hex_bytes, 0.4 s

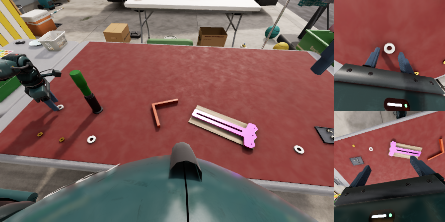R 349 149 222, 0 100 0, -100 0 10, 110. L -527 482 431, -1 100 0, 49 1 -87, 51. Base. Camera 1275, 0 78 63, 100 0 0

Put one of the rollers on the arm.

8008008008008008000008408038A48008008009F7800800800
